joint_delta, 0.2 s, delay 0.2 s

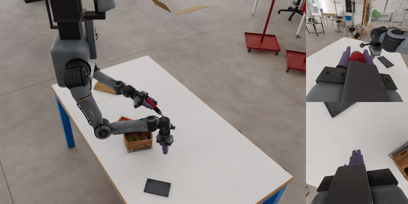R joints 13 8 -14 80 20 -89 112, 519 -286 871, 8 -18 -98, -86 49 -16, 2. L joints -7 15 -40 110 2 -8 -1, 452 -58 1061, 77 -64 -6, -64 -76 -12, 39. Torso joints 568. Base. Camera 326 -1477 2277, 7 76 -64, 100 -7 3

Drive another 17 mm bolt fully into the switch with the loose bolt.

R507492465524412540387498 L532553537302413860613461
